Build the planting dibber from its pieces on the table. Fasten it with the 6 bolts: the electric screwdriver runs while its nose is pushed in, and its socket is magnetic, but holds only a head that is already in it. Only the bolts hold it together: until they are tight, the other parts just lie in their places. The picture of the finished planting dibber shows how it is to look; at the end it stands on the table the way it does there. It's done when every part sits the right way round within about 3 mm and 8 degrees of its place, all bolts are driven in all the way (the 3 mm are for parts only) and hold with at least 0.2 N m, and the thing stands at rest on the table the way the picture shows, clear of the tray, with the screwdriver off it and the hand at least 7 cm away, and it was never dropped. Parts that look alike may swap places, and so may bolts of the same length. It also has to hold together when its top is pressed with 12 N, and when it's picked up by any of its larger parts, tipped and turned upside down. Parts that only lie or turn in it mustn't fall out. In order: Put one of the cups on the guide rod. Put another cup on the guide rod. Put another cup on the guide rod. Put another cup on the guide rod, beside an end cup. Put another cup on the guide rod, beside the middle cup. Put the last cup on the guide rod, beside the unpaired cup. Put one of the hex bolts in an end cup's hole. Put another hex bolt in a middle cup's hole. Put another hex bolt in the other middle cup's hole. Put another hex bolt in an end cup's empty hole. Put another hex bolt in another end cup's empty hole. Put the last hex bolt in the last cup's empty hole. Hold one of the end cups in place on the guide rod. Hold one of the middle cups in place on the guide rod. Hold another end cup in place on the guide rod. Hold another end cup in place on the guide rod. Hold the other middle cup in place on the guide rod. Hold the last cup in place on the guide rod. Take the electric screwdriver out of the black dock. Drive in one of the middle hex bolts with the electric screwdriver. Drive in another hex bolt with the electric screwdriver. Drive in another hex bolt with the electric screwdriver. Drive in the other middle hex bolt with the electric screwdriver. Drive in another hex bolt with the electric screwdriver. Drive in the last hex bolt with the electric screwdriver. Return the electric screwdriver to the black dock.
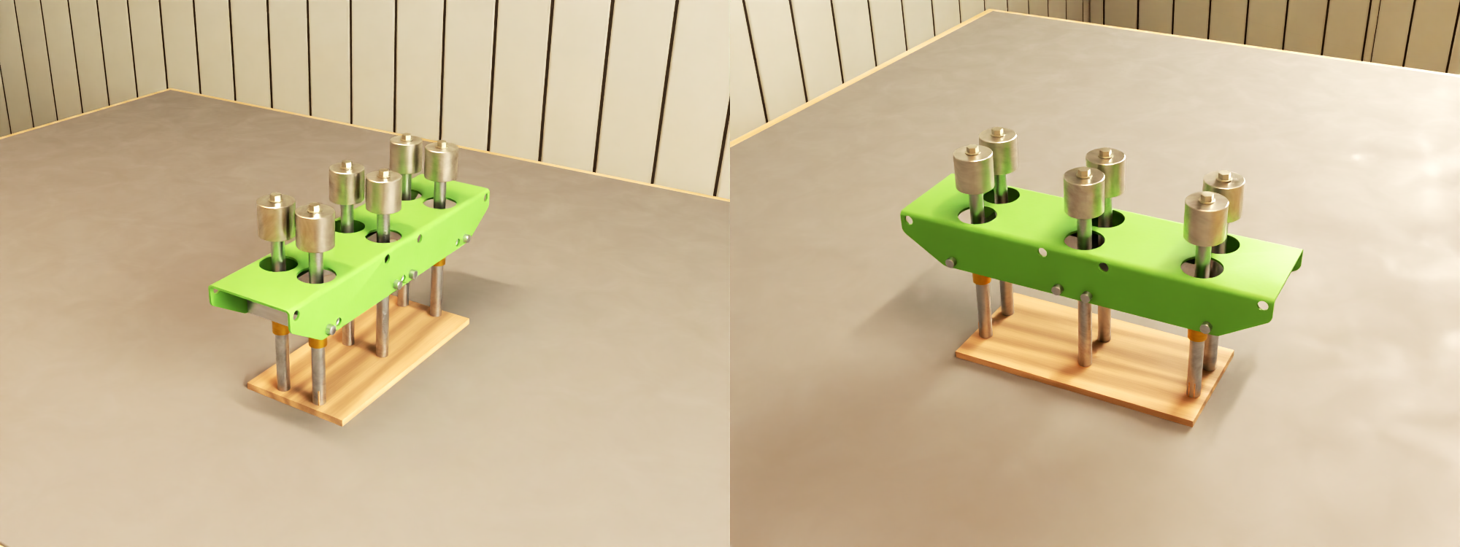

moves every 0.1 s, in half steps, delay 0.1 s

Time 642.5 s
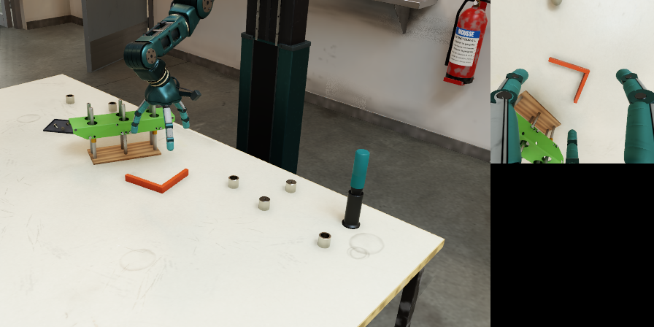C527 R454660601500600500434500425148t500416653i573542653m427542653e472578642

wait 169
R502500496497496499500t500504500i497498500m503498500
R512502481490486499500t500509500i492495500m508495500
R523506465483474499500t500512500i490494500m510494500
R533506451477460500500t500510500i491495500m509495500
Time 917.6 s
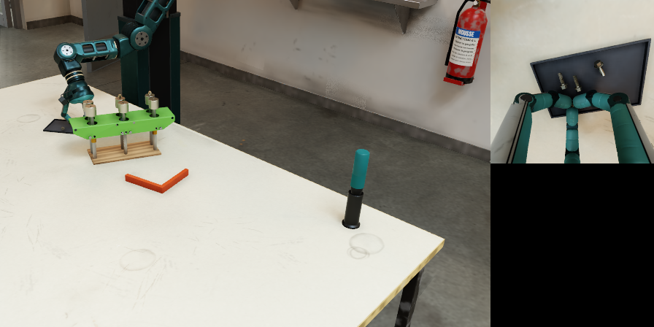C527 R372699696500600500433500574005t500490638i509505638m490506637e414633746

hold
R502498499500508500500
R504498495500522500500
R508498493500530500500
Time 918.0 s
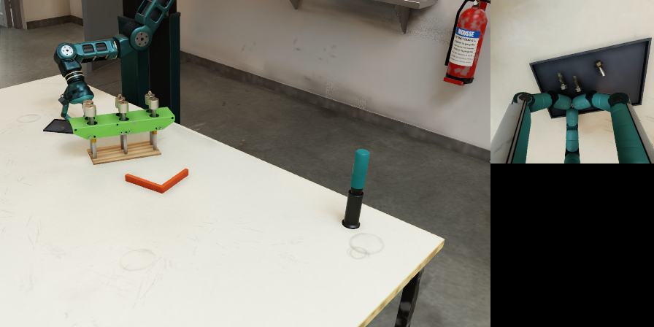C527 R372699696500600500435500576005t500490636i509505636m490506636e414633746

R511500491500532500500
R508500490498532501500
R506500491500530500500i495497496m505497496
R503500493500522500500t500502499i497499498m503498498
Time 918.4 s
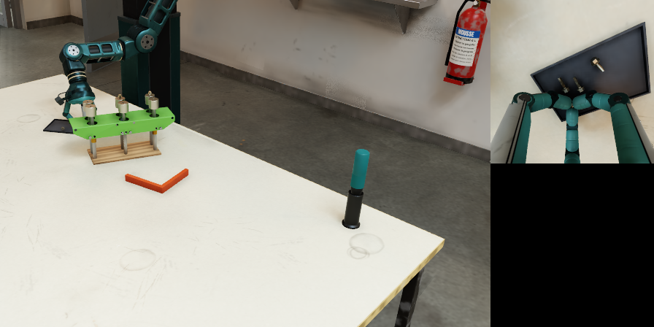C527 R374699694500600500454500589005t500490636i509505636m490506636e419636748

Rt500499500i501500500m499500500
hold
Rt500498500i502501500m498501500
Rt500498500i502501500m498501500
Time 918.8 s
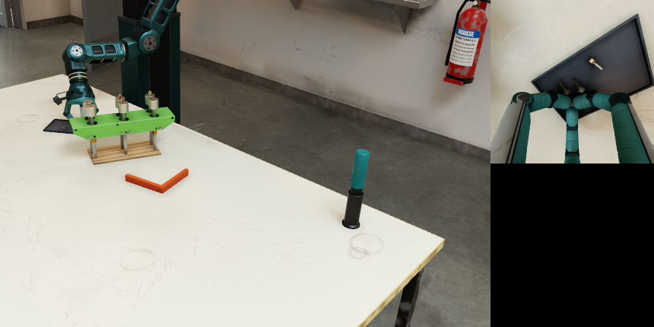C527 R374699693500600500462500593007t500488636i510505636m489506636e420637749

Rt500496500i504502500m496502500
Rt500495500i505503500
hold
hold
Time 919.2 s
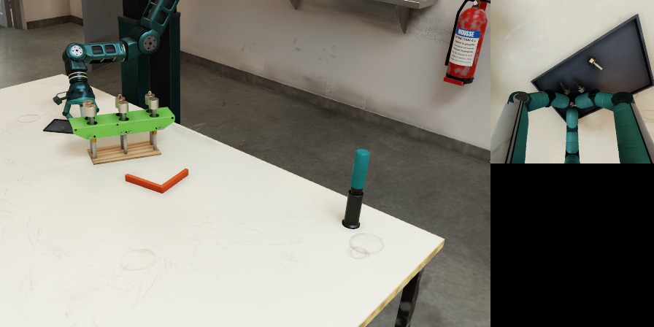C527 R374699693500600500462500593014t500485636i513507636m486508636e420637749

Rt500499500m499501500
R500502500
R502506499
R502508499
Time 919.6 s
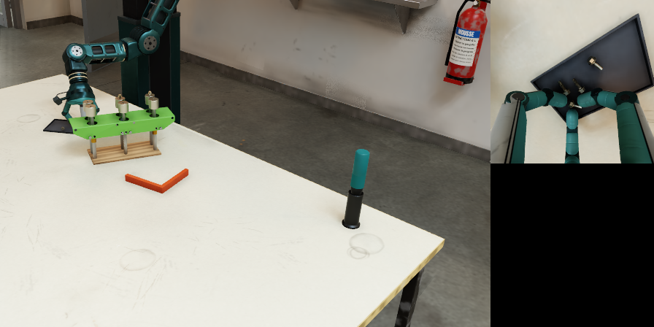C527 R374700693500600500462500593019t500482636i515509636m485509636e420637749

R500506500
R501504502
Rm500500501
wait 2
Rt500499501i501501501
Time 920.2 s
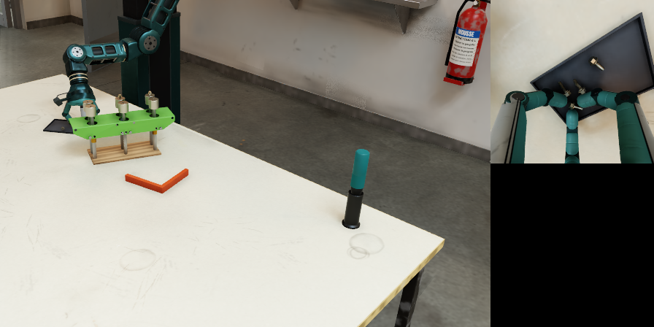C527 R374700693500600500462500593018t500482636i515509636m485509636e420637749

Rt500502501i498499501m502499501
Rt500504501i496498501m504498501
Rt500505500
Rt500504500i496498500m504498500
Rt500504500i496498500m504498500
R500502500t500504500i496498500m504498500
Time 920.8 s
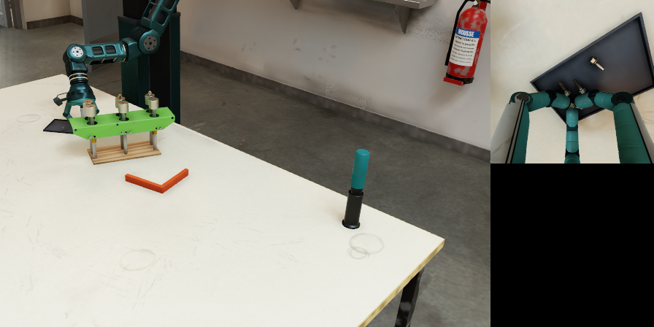C527 R374700693500600500462500593009t500487636i511507636m489507636e420637749

R501498502t500499500i499500500m501500500
R501494502t500501498i497498497m503498497
R500490500t500503496i495497495m505497495
Rt500505496i494497495m506497495
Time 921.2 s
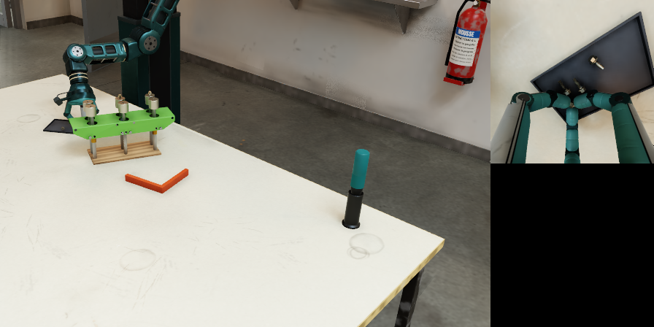C527 R374700693500600500462500593007t500487637i510506637m490506637e420637749

R500496500t500505497
hold
Ri495497497m505497497
hold
hold
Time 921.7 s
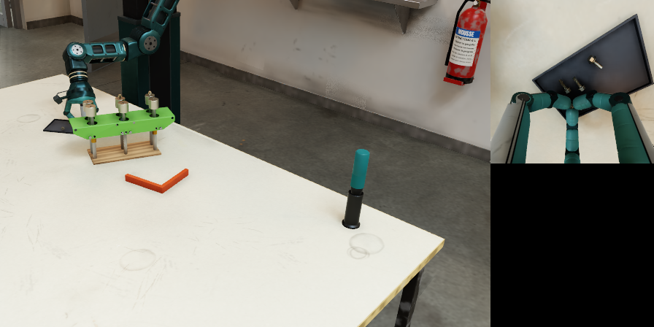C527 R374699693500600500462500593005t500489635i509505635m491505635e420637749

R500498500i494496496m506496496
R500486500t500508495i491494493m509494493
R503468498i490494493m510494493
R512448488493500497500
R520432476487498494500i491494493m509494493
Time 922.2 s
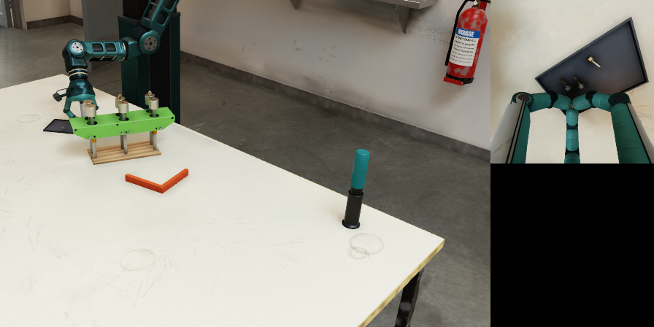C527 R374695693500600500462500593004t500489635i508505635m492505635e421637749

R531424467479498489500i491494493m509494493
R542422458473498486500i491494493m509494493
R546426453470496485500i491494493m509494493
R546430449467496485500i491494493m509494493
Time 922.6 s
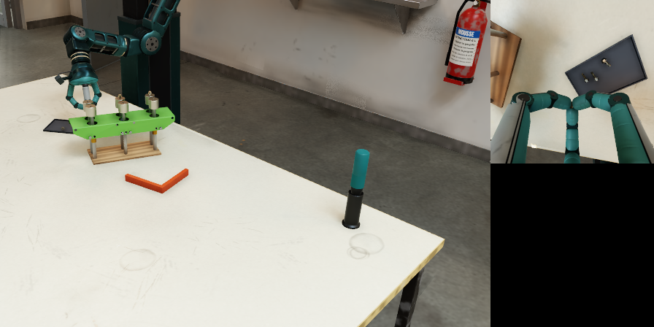C527 R381680686507599485462516591003t500489635i508505635m492505635e422638749

R550434444466498483500i491494493m509494493
R555436441465498481500i491494493m509494493
R558438441464496482500i491494493m509494493
R555440443464496482500i491494493m508494493
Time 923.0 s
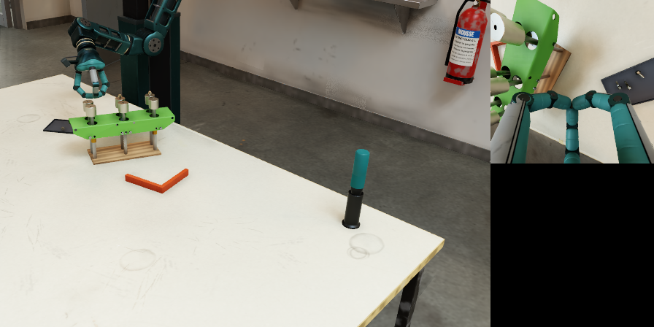C527 R392665673518591462463542583003t500489635i508505635m492505635e424639749

R555442441462496481500i491494493m508494493
R556446438460496480500i492494493m508494493
R558454437458496481500i492494493m508494493
R558462437460496480500i492494493m508494493
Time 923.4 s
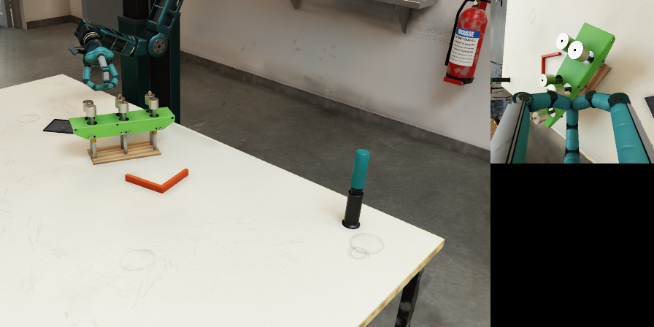C527 R404652660531574440468567567003t500489635i508505635m492505635e427640749

R557474440461496482500i492494493m508494493
R552484443464498482500i492493493m508494493
R538506456471500487500i492493493m508494493
R525524471481500493500i492493493m508493493
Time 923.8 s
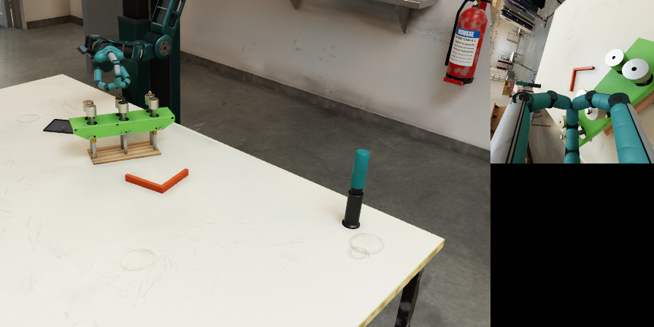C527 R417645646541549423477587544003t500489635i508505635m492505635e432641747

R512530486491498496500i492493493m508493493
R505524492i492493493m508493493
R501516497t500508494i492493493m508493493
Ri492493493m508493493
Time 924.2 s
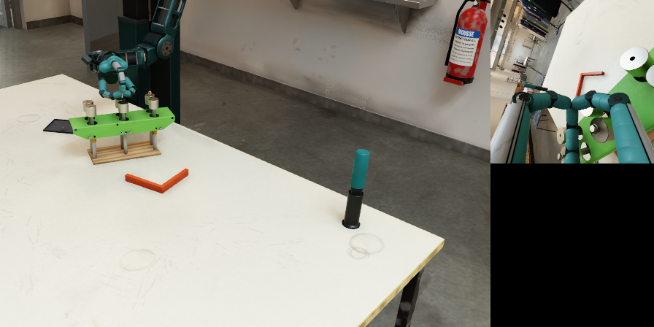C527 R420650642543541420480591536003t500489635i508505635m492505635e433641746

Ri492493493m508493493
Ri492493493m508493493
Ri492493493m508493493
Ri492493493m508493493
Ri492493493m508493493
Ri492493493m507493493
Ri492493493m507493493
Ri492493493m507493493
Ri493493493m507493493
Ri493492493m507493493
Ri493492493m507493493
Ri493492493m507493493
Ri493492493m507493493
R500502500i493492493m507492493
R500508500499500498500i493492493m507492493
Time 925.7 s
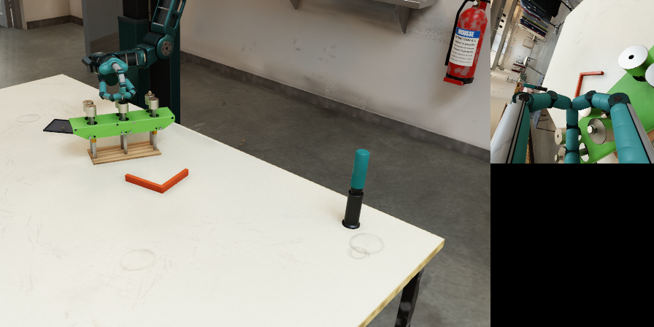C527 R420650642543541420480591536003t500489635i508505635m492505635e433641746

R501512497i493492493m507492493
R501510497i493492493m507492493
R501506497i493492493m507492493
R502504499i493492493m507492493
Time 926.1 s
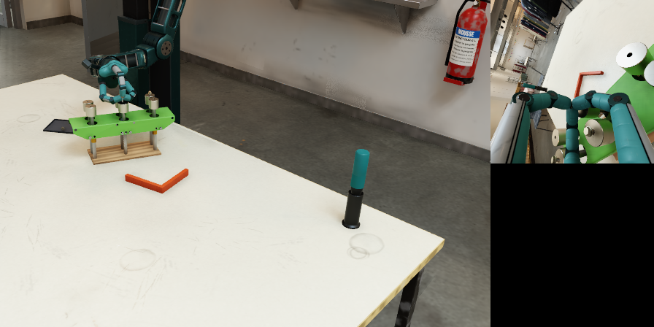C527 R420652641544540420481591536003t500489635i508505635m492505635e432641746

R503502498t500509494i493492493m507492494
R502502496i493492493m507492494
Ri493492493m507492493
R501500497497500499500t500508494i493492493m507492493
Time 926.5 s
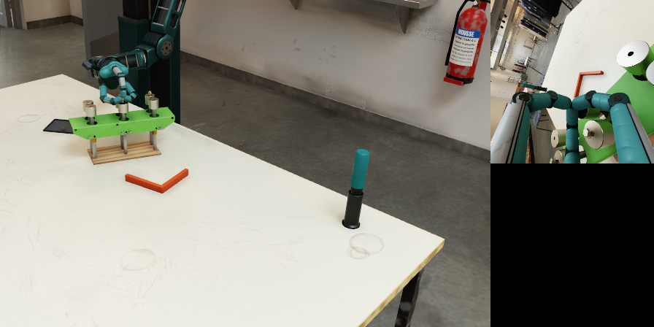C527 R421653641544540420481591536003t500489635i508505635m492505635e432641745

R502500499493500497500i493492493m507492493
R501502502489500493500i493492493m507492493
R499502503485500490500i493492494m506492494
R499502503483500492500i493492494m506492494
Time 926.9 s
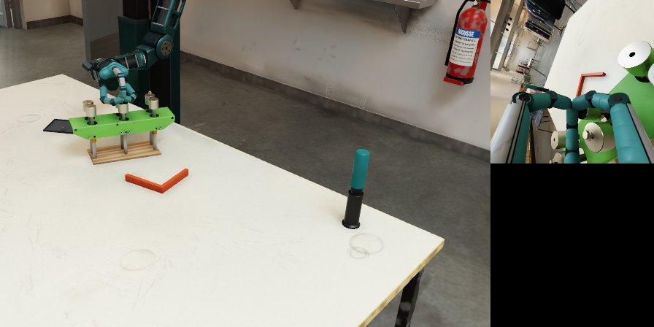C527 R421653641545536418483593531003t500489635i508505635m492505635e432640745

R499502503483500492500i493492494m506492494
R499502503485500490500t500509494i493492493m506492494
R498502501489500493500i493492493m506492494
R498504501492500495500i494492493m506492494
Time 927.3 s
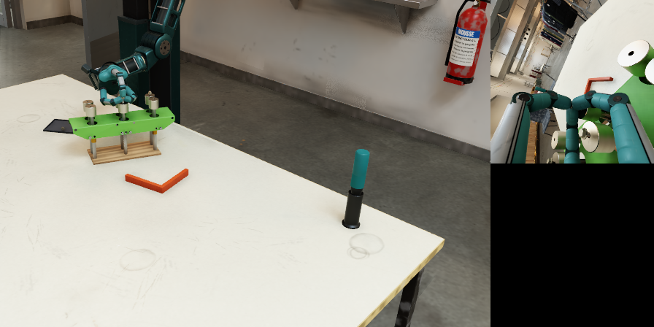C527 R420653641547522414490598520003t500489635i508505635m492505635e431640744

R498504501493500497500i494492494m506492494
Rt500508495i494492494m506492494
Ri494492494m506492494
Rt500508494i494492493m506492494
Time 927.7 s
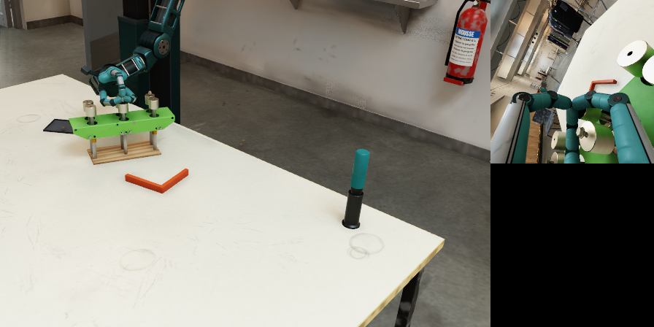C527 R420652641547516413492599514003t500489635i508505635m492505635e430639743

Rt500509494i494492494m506492494
Ri494492494m506492494
Ri494492494m506492494
Rt500508494i494492493m506492494
Ri494492493m506492494
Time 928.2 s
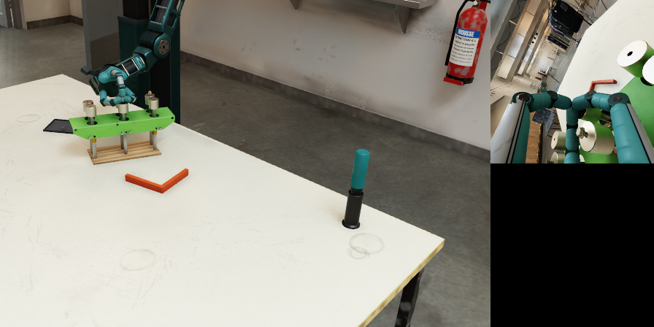C527 R420652641547517413492599515003t500489635i508505635m492505635e430639743

Ri494492494m506492494
Ri494492494m506492494
Ri494492494m506492494
Ri494492494m506492494
Ri494492494m506492494
Rt500506496i497493496m503493496
Rt500505497i498495497m502495497
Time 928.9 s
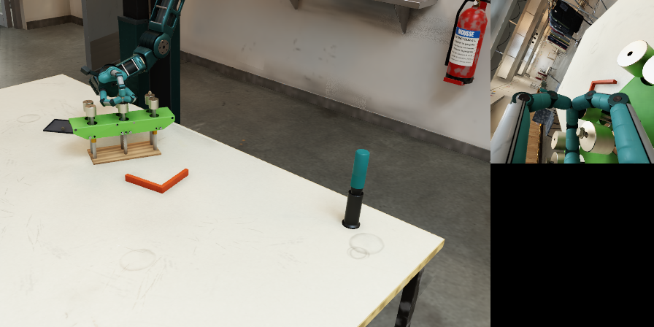C527 R420652641547517413492599515003t500489635i508505635m492505635e430639743

Rt500504497i499496498m501496498
Rt500503498i500497499m500497499
Ri500497499m500497499
Ri500498499m500498499
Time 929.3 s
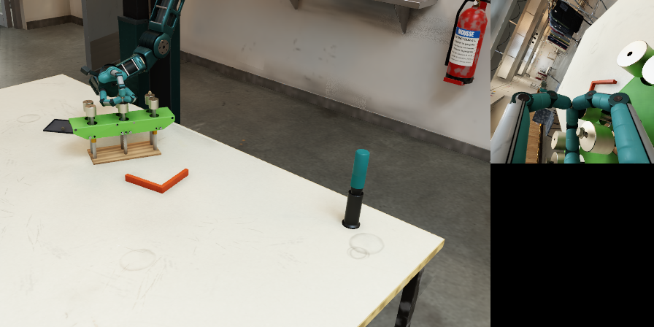C527 R420652641547517413492599515004t500488635i509505635m492505635e430639743

Rt500502499i500498500m500498500
Ri500498500m500498500
Rt500501499i500499500m500499500
Rt500501500
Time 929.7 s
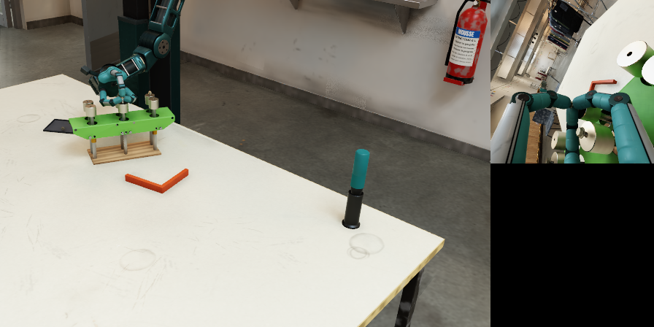C527 R420652641547517413492599515005t500488636i509505636m491505636e430639743

Rt500500499i501500500m499500500
Rt500499500i502501500m498501500
Rt500498499
Ri502501500m498501500
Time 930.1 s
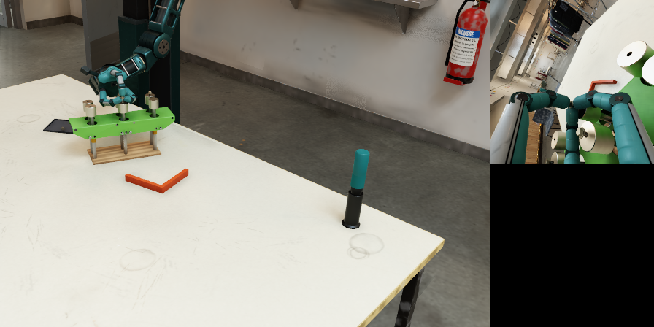C527 R420652641547517413492599515007t500487636i510506635m491505635e430639743

Rm498501500
Ri502501500m498501500
Rt500499500i503502500m496502500
Rm496502501
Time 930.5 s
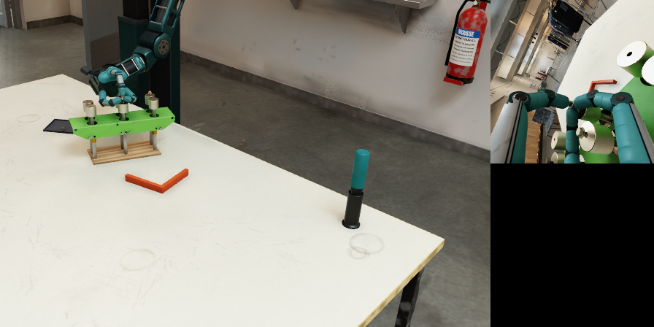C527 R420652641547517413492599515009t500485635i511506635m490506635e430639743

Rt500497501i506503501m494504502
R502502499i506503501m493504502
R502500499t500497501i507504502m493504503
R501498502m494504502
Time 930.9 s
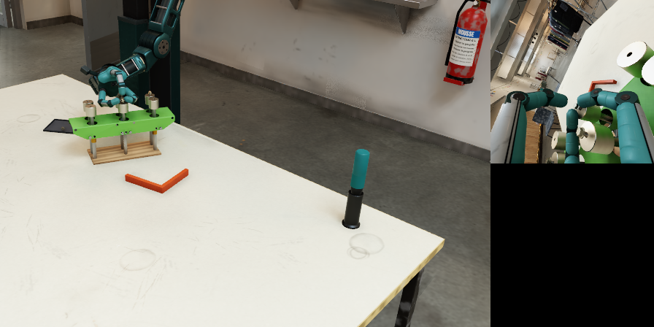C527 R420652641547517413492599515019t500483636i516509635m484509635e430639743

R501494502
R500492500t500499500
R500492500i498499500m501499500
Rm503498500
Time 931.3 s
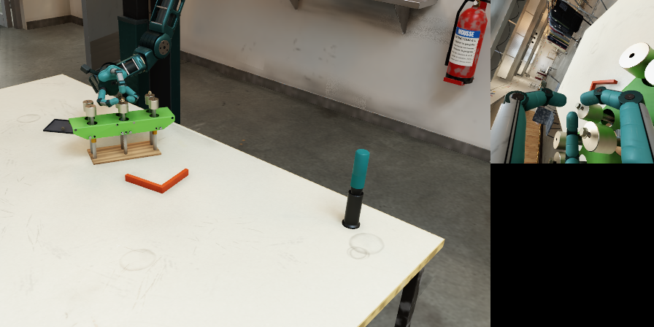C527 R420651641547517413492599515027t500481636i520511637m480512637e431639744

hold
Ri498499500
Rm501499499
hold
hold
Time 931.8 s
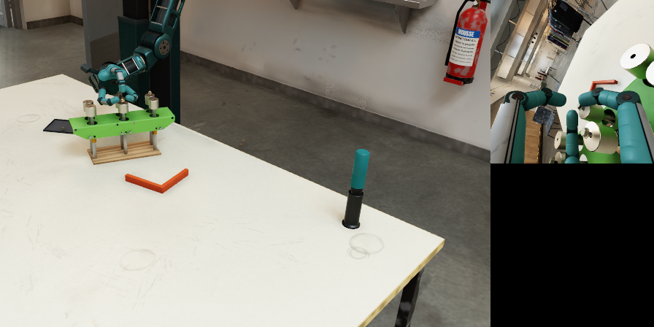C527 R420651642547517413492599515022t500481636i517510637m483510636e431639744

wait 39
R498496501
R498480504t500501500m501500500
R494462509503500501500
R479450522512496509500
R463450539523494519500
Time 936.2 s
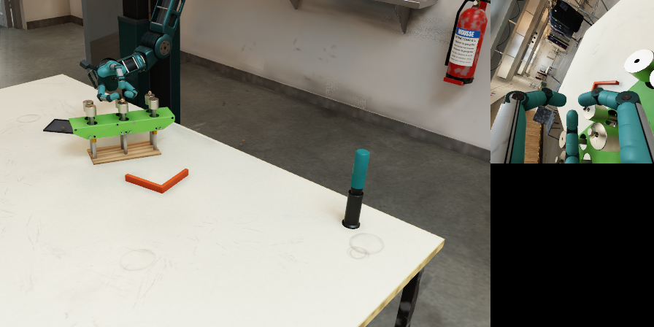C527 R419647642547518414492598516021t500481636i517510637m483510636e431640745

R447476556533490527500
R439514565540488532500
R435542566544488534500
R434554561544488534500
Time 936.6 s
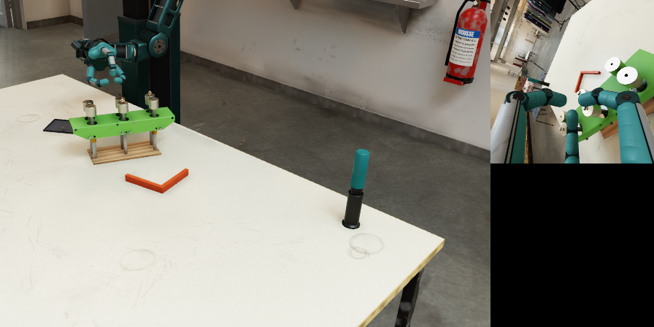C527 R409643654547545424473589536021t500482636i517510637m484509636e426639748

R438560556541488533500
R442566554541488533500
R445568552541488533500
R447568551540490532500
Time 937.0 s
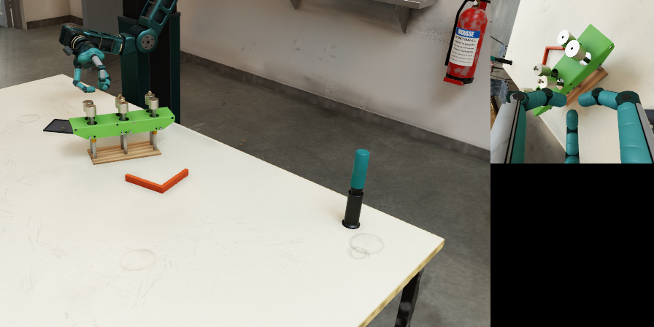C527 R396657667537576446449565557021t500482636i517510637m484509636e418635746

R450572549538490531500
R455576549538490531500
R454576547537490529500
R451578546537490529500
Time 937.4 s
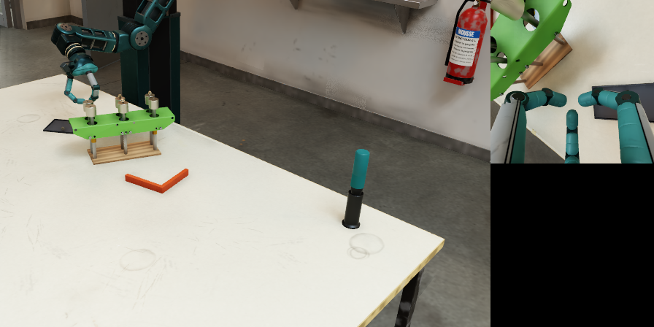C527 R384673678521594473433534566021t500482636i517510637m484509636e414632744

R457570540532492525500
R468560531524494520500
R477546521517496516500
R487532513511496510500
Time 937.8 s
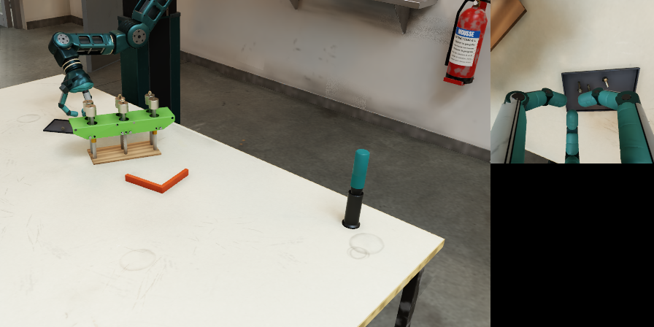C527 R375689688505600496426506566021t500482636i517510637m484509636e412630742

R494518506
R498506501
hold
hold
